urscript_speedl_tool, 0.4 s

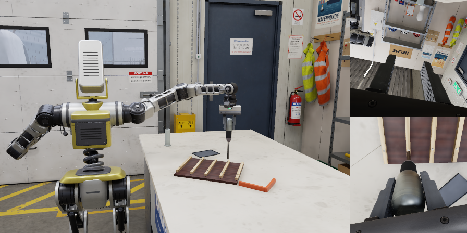R 290 321 1471, 0 100 0, -99 0 15, 36. L -558 330 1746, 98 -1 19, -19 0 98, 40. Base. Camera 1301, 0 17 98, 100 0 0

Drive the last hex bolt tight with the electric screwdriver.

speedl(in_tool([0.006, 0.000, 0.016, 0.00, 0.00, 0.00]), a=5) # right
rq_move(196) # right
speedl(in_tool([0.000, 0.000, 0.000, 0.00, 0.00, 0.00]), a=5) # left
rq_move(163) # left
set_base([0.000, 0.000, 0.000])
